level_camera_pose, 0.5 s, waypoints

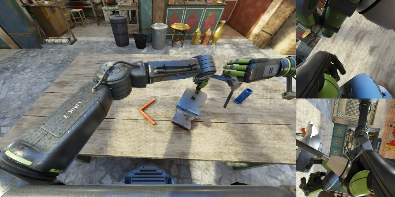R 315 269 354, -54 47 69, -82 -15 -54, 0, tips 15 42 123, 21 49 125, 4 45 122, -12 47 122, -28 51 108. L 267 397 393, 3 100 4, -59 5 -81, 11, tips 18 -28 106, 18 -66 108, 6 -43 74, -10 -40 66, -22 -40 59. Base. Head 0 50. Camera 558, 0 77 64, 100 0 0
R579567338446547569418485446000t500500500i500500500m500500500r500500500l500500500 L567599348503600504441505419011t500500500i500500500m500500500r500500500l500500500 B500500500 E500500

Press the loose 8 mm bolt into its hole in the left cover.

R579567338446548569417485446000t508524489i497473485m501499499l501499500 L567601348503600504441505419011m500500499l500500499
